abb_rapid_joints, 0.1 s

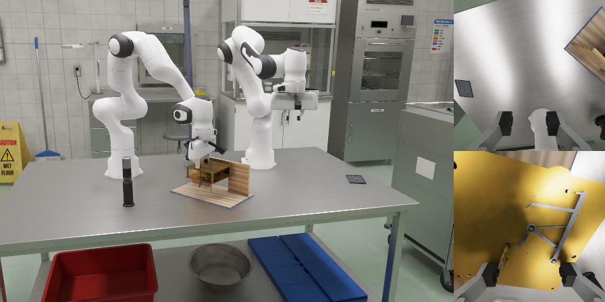R joints 11 9 30 139 -8 33 -6, 424 -33 151, 0 0 -100, 80 -60 0, 69. L joints -53 -31 50 135 25 68 -31, 499 341 349, 0 1 -100, -23 -97 -1, 38. Camera 2079 -364 663, -93 25 -26, 25 97 2
T_ROB_R: MoveAbsJ [11.0,9.0,30.2,139.5,-7.8,32.9,-5.7], vmax, fine, tool0;
T_ROB_R: g_MoveTo 68.6;
T_ROB_L: MoveAbsJ [-53.2,-31.1,49.8,135.5,25.0,67.8,-31.2], vmax, fine, tool0;
T_ROB_L: g_MoveTo 37.8;

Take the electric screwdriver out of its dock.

T_ROB_R: MoveAbsJ [10.4,5.8,31.2,139.2,-4.7,35.8,-7.8], vmax, fine, tool0;
